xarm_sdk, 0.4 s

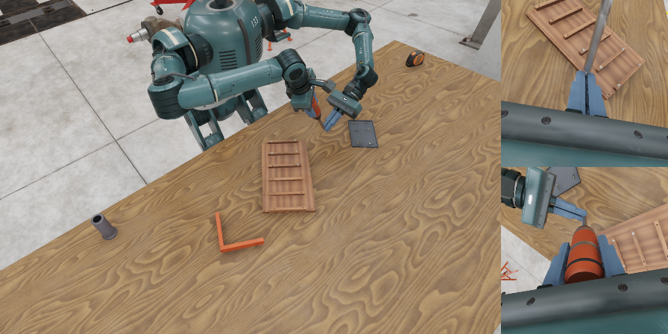R 439 21 253, 0 48 -88, 57 -72 -39, 36. L 439 104 121, 0 -81 -58, -100 0 0, 2. Base. Camera 920 -545 851, -54 36 -76, 62 78 -7
right.set_servo_cartesian([439.4, 20.9, 253.4, -156.2, -16.0, 31.5])
right.set_gripper_position(281)
left.set_servo_cartesian([439.3, 103.8, 120.6, -179.9, -54.4, -90.2])
left.set_gripper_position(13)
base.move(0.0, 0.0, 0.0)

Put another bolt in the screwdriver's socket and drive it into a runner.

right.set_servo_cartesian([438.9, 20.4, 254.3, -156.3, -15.7, 31.7])
right.set_gripper_position(0)
left.set_servo_cartesian([439.3, 103.8, 120.6, -179.9, -54.4, -90.1])
left.set_gripper_position(129)
base.move(0.1, 0.1, 0.0)
